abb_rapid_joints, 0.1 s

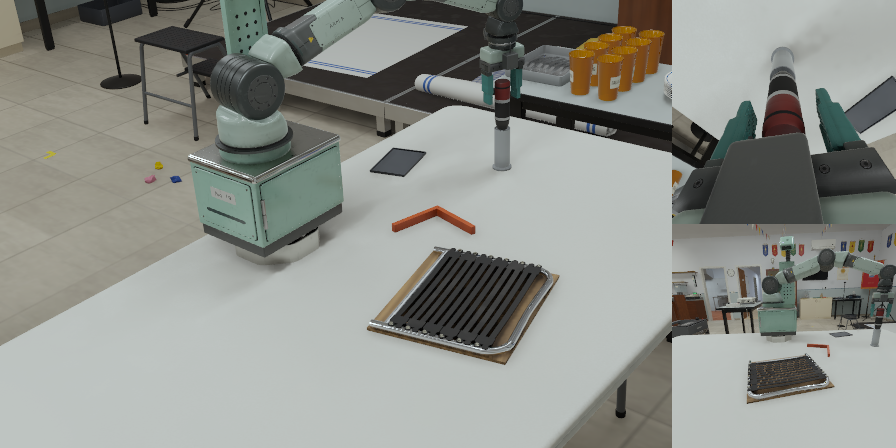R joints -79 65 -17 49 16 68 90, 197 597 192, 1 0 -100, -42 -91 0, 67. Camera 1361 -1194 1006, -62 63 -47, 74 67 -8
MoveAbsJ [-79.2,64.7,-16.7,49.2,16.0,67.9,90.4], vmax, fine, tool0;
g_MoveTo 66.5;

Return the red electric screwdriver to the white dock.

MoveAbsJ [-78.9,62.6,-16.8,47.4,15.6,71.7,90.7], vmax, fine, tool0;
g_MoveTo 72.0;
